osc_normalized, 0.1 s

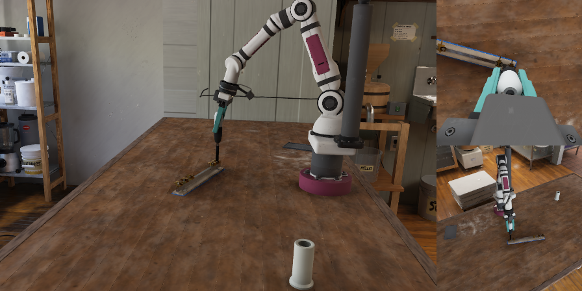R 379 -123 160, 25 -6 -97, -17 -99 1, 30. Camera 251 1308 470, 8 -96 -25, -100 -9 2

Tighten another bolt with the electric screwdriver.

[0.000, 0.000, 0.000, 0.000, 0.000, 0.000, 0.50]
